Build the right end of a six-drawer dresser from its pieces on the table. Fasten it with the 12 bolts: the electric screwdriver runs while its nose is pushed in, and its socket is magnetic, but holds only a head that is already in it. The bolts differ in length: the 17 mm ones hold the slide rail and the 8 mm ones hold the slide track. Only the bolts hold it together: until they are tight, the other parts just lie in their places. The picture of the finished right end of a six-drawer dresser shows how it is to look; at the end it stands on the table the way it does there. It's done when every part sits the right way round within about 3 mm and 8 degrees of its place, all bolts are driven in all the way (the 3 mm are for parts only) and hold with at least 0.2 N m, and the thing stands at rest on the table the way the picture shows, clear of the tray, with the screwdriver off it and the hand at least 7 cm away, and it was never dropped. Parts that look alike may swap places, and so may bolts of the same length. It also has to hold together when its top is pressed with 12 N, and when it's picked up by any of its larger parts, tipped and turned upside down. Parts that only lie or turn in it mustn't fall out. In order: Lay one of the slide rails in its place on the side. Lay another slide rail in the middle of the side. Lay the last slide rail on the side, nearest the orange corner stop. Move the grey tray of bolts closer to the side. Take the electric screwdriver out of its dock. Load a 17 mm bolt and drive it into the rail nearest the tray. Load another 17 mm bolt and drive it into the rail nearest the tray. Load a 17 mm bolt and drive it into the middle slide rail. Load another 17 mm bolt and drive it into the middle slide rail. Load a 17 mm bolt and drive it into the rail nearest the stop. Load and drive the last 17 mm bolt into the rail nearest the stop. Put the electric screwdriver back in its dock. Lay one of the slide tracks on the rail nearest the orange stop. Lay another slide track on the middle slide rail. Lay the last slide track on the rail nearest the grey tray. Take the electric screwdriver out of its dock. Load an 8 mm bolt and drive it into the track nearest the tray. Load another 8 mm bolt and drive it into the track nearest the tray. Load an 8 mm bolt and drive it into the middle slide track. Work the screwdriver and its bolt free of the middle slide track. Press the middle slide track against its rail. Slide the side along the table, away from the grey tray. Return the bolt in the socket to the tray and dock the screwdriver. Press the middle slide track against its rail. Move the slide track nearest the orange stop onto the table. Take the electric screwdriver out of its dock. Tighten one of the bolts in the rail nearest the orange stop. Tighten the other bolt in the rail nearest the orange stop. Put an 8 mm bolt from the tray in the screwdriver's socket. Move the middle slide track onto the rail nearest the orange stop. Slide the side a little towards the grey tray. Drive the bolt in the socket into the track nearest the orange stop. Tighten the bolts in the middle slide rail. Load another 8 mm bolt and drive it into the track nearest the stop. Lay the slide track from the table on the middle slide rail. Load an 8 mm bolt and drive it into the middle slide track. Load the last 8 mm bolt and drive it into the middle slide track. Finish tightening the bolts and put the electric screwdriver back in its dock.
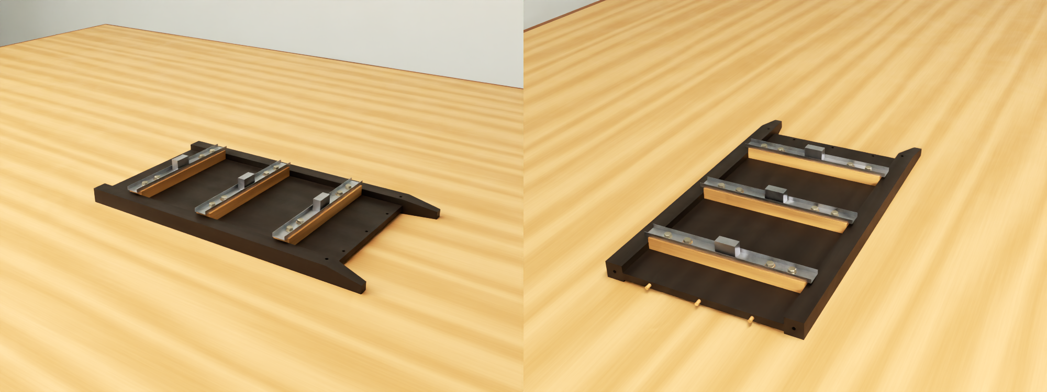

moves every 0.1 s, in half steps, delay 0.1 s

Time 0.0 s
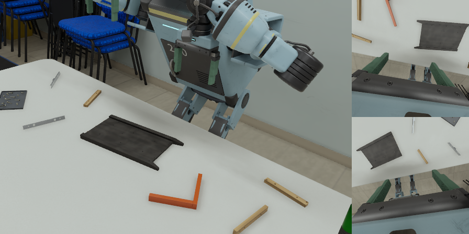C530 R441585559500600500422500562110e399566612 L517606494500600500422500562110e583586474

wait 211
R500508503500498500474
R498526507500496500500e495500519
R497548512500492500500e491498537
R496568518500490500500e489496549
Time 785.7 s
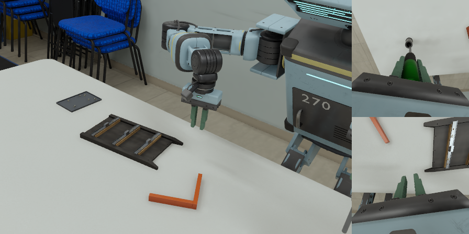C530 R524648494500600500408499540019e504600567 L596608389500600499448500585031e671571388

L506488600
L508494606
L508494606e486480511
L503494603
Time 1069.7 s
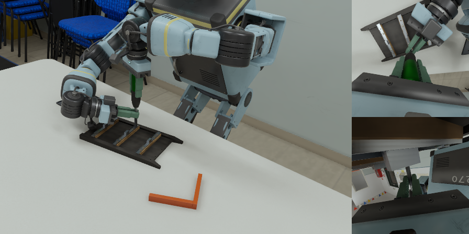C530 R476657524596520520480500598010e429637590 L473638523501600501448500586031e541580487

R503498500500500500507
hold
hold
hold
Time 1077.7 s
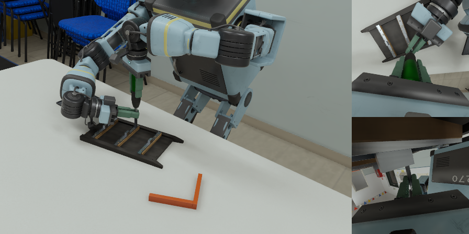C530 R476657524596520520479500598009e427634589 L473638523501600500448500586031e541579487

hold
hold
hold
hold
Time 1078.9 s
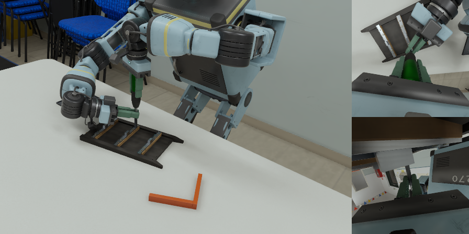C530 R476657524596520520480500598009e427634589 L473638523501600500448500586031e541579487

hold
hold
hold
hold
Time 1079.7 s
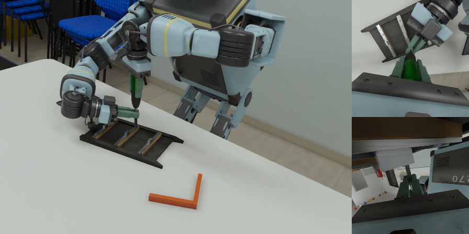C530 R476657524596520520480500598009e427634589 L473638523501600500448500585031e541580487

hold
hold
hold
hold
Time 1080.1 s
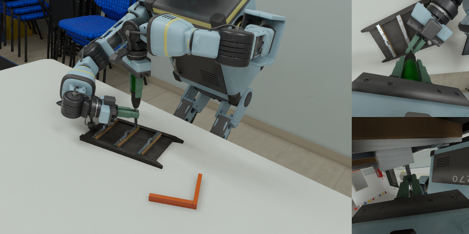C530 R476657524596520520480500598009e427634589 L473638523501600500448500585031e541580487

hold
hold
hold
hold
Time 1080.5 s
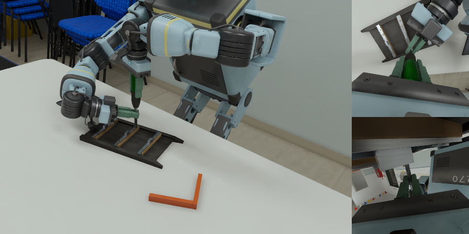C530 R476657524596520520480500598009e427634589 L473638523501600500448500585031e541580487

hold
hold
hold
hold
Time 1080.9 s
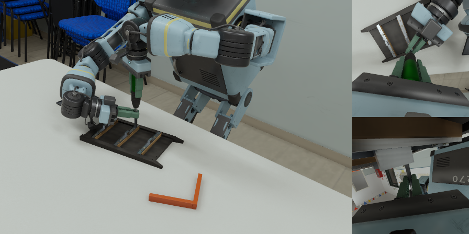C530 R476657524596520520480500598009e427634589 L473638523501600500448500585031e541580487

hold
hold
hold
hold
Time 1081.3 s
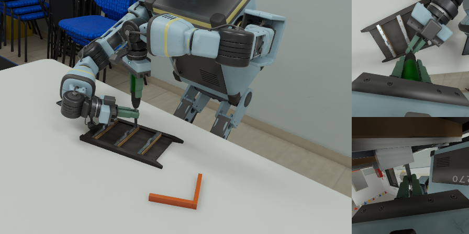C530 R476657524596520520480500598009e427634589 L473638523501600500448500585031e541580487

hold
hold
R501500502499500498514
R501500502499500498510
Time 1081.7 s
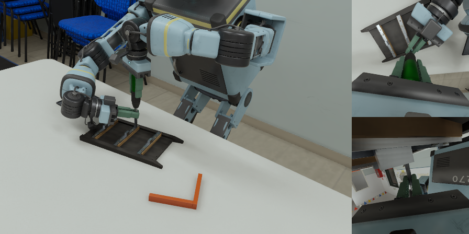C530 R476657524596520520480500598009e427634589 L473638523501600500448500585031e541580487

hold
R500500500498500501500
hold
hold
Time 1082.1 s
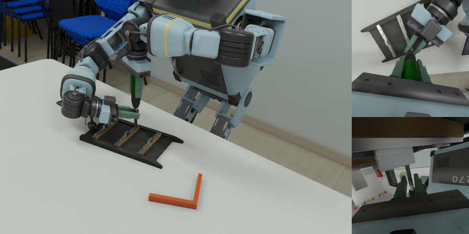C530 R476657524596520520480500598019e427635589 L473638523501600500448500585031e541580487

L500498500
hold
L501500502
hold
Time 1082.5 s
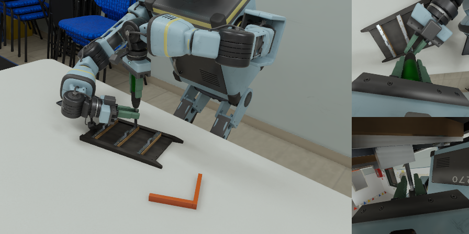C530 R476657524596520520480500598019e427634589 L473638523500600500448500585031e541580487

hold
hold
hold
hold
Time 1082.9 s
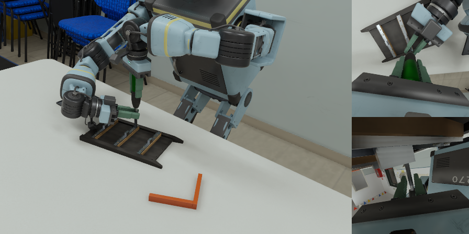C530 R476657524596520520480500598019e427634589 L473638523500600500448500585031e542580487

hold
hold
hold
hold
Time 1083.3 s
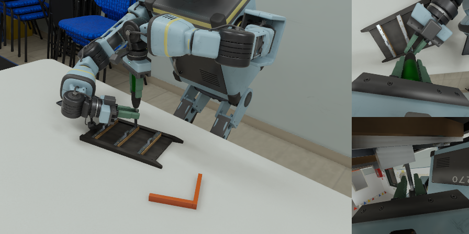C530 R476657524596520520480500598019e427635589 L473638523500600500448500585031e542580487

hold
hold
hold
hold
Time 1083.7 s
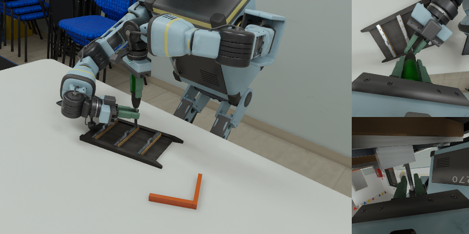C530 R476657524596520520480500598019e427635589 L474638523500600500448500585031e542580487

hold
hold
hold
hold
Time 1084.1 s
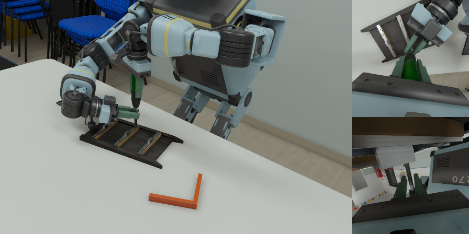C530 R476657524596520520480500598019e427634589 L474638523500600500448500585031e542580487

hold
hold
hold
hold
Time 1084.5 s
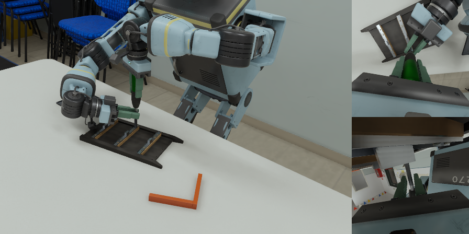C530 R476657524596520520480500598019e427634589 L474638523500600500448500585031e542580487

hold
hold
hold
hold
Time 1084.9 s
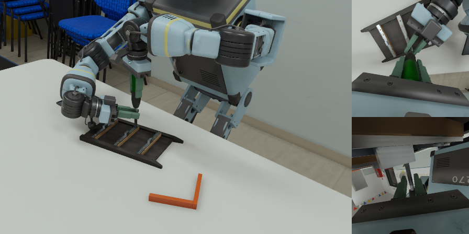C530 R476657524596520520480500598019e427634589 L474638523500600500448500585031e542580487

hold
hold
hold
hold
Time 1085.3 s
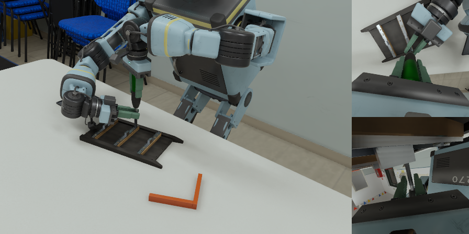C530 R476657524596520520480500598019e427634589 L473638523500600500448500585031e542580487

hold
hold
hold
hold
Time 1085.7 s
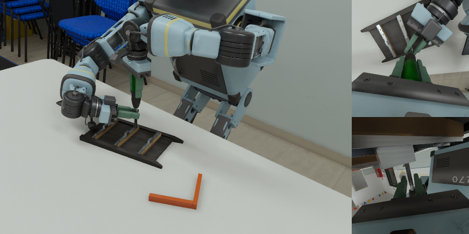C530 R476657524596520520480500598019e427634589 L474638523500600500448500585031e542580487

hold
hold
hold
hold
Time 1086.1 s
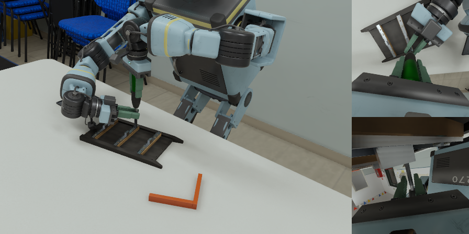C530 R476657524596520520480500598019e427634589 L473638523500600500448500585031e542580487

hold
hold
hold
hold
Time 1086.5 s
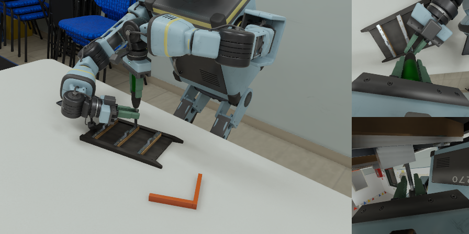C530 R476657524596520520480500598019e427634589 L474638523500600500448500585031e542580487

hold
hold
hold
hold
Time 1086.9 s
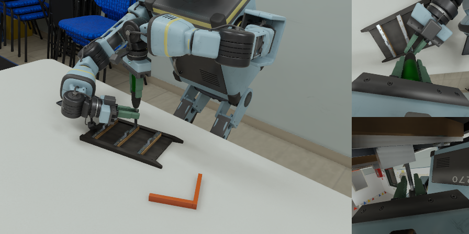C530 R476657524596520520480500598019e427634589 L474638523500600500448500585031e542580487

hold
hold
hold
hold
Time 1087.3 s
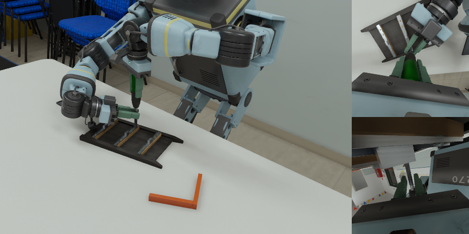C530 R476657524596520520480500598019e427634589 L474638523500600500448500585031e542580487

hold
hold
hold
hold
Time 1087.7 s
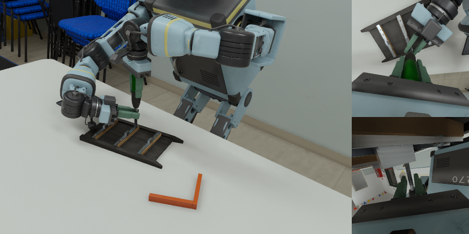C530 R476657524596520520480500598019e427634589 L474638523500600500448500585031e542580487

hold
hold
hold
hold
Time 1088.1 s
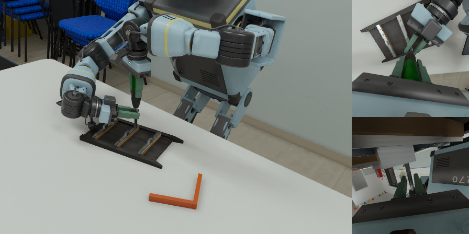C530 R476657524596520520480500598019e427634589 L474638523500600500448500585031e542580487

hold
hold
hold
hold
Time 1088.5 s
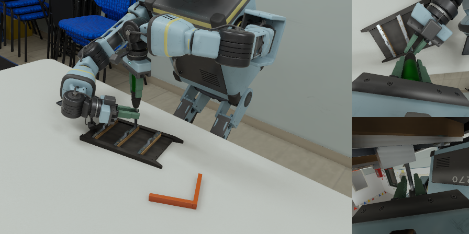C530 R476657524596520520480500598019e427634589 L474638523500600500448500585031e542580487

hold
hold
hold
hold
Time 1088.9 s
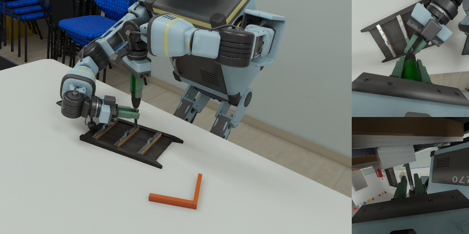C530 R476657524596520520480500598019e427634589 L474638523500600500448500586031e542580487

hold
hold
hold
hold
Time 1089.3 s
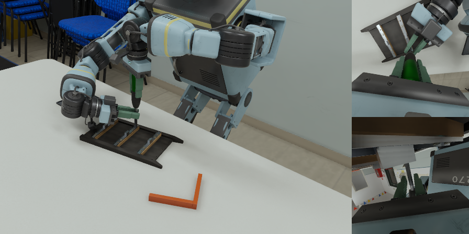C530 R476657524596520520480500598019e427634589 L474638523500600500448500585031e542580487

hold
hold
hold
hold
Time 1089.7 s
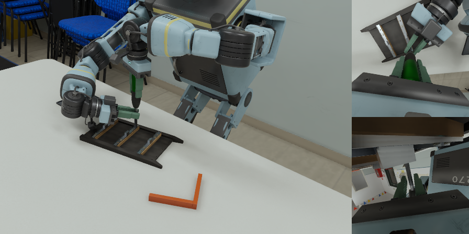C530 R476657524596520520480500598019e427634589 L474638523500600500448500585031e542580487

hold
hold
hold
hold
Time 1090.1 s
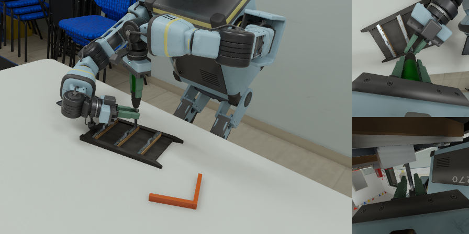C530 R476657524596520520480500598019e427634589 L474638523500600500448500585031e542580487

hold
hold
hold
hold
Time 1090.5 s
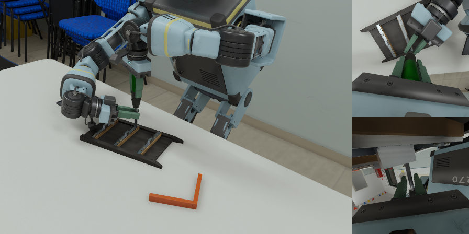C530 R476657524596520520480500598019e427634589 L474638523500600500448500585031e542580487

hold
hold
hold
hold
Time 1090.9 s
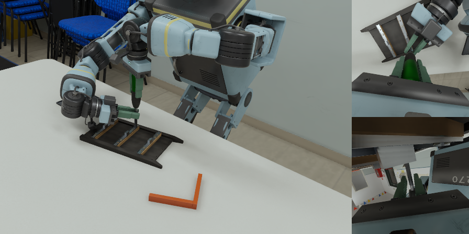C530 R476657524596520520480500598019e427634589 L474638523500600500448500585031e542580487

hold
hold
hold
hold
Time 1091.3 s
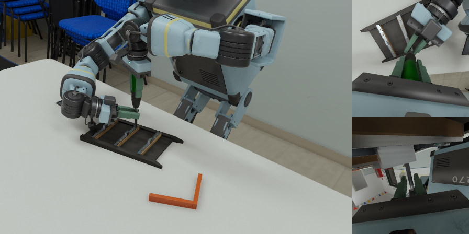C530 R476657524596520520480500598019e427634589 L474638523500600500448500585031e542580487

hold
hold
hold
hold
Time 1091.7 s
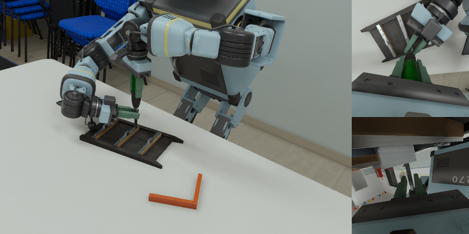C530 R476657524596520520480500598019e427634589 L474638523500600500448500585031e542580487

hold
hold
hold
hold
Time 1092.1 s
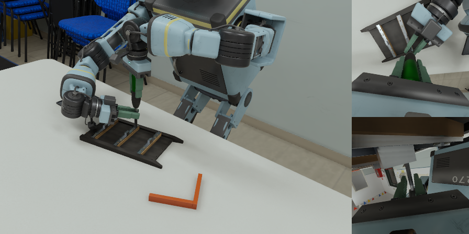C530 R476657524596520520480500598019e427634589 L474638523500600500448500585031e542580487

hold
hold
hold
hold
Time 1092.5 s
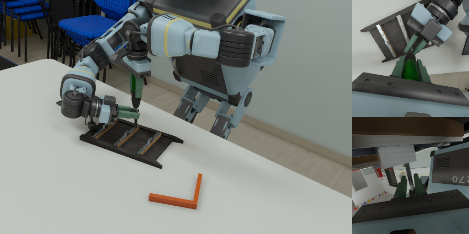C530 R476657524596520520480500598019e427634589 L474638523500600500448500585031e542580487

hold
hold
hold
hold
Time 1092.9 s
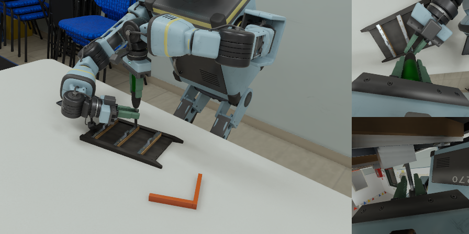C530 R476657524596520520480500598019e427634589 L474638523500600500448500585031e542580487

hold
hold
hold
hold
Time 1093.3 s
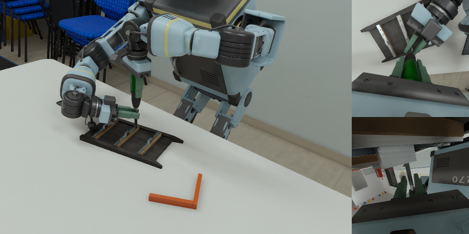C530 R476657524596520520480500598019e427634589 L474638523500600500448500585031e542580487

hold
hold
hold
hold
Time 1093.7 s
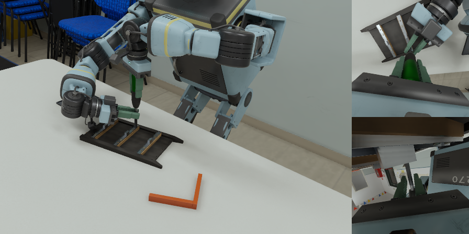C530 R476657524596520520480500598019e427634589 L474638523500600500448500585031e542580487

hold
hold
hold
hold
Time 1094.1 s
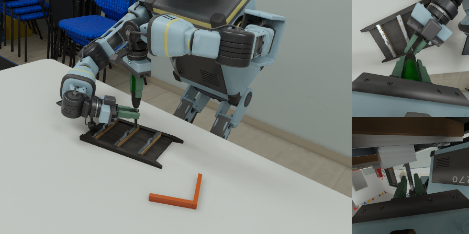C530 R476657524596520520480500598019e427634589 L474638523500600500448500585031e542580487

hold
hold
hold
hold
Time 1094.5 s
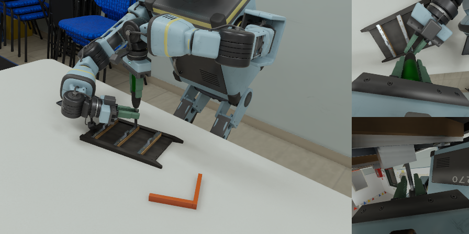C530 R476657524596520520480500598019e427634589 L474638523500600500448500585031e542580487

hold
hold
hold
hold
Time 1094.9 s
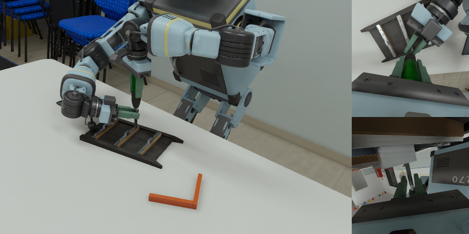C530 R476657524596520520480500598019e427634589 L474638523500600500448500585031e542580487

hold
hold
hold
hold
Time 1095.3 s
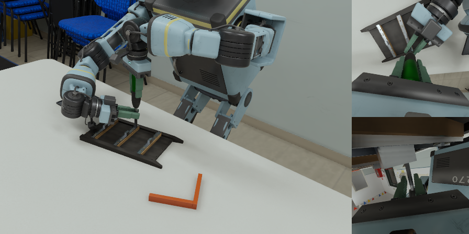C530 R476657524596520520480500598019e427634589 L474638523500600500448500585031e542580487

hold
hold
hold
hold
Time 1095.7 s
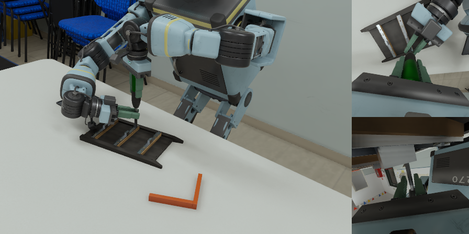C530 R476657524596520520480500598019e427634589 L474638523500600500448500585031e542580487

hold
hold
hold
hold
